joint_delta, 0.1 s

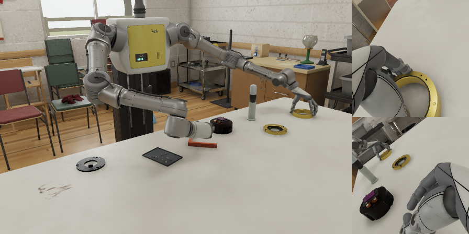R joints 55 35 -63 73 134 -56 -7, 581 2 98, -73 53 -43, 63 77 -10, 0, tips 18 39 122, 19 62 124, 7 47 81, -11 44 72. L joints 13 62 -17 67 53 -39 29, 596 732 23, 8 -8 -99, -87 -49 -3, 102, tips 9 7 134, 26 -108 136, 7 -114 135, -11 -113 131. Torso joints 738. Base. Camera 1480 -739 583, -78 52 -35, 56 83 -2

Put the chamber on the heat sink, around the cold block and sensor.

R499503501502501499499500t500500500i500499500m500500500r500500500 L495511506519500486509485t500472504i498513503m500510502r500505501 B500500500
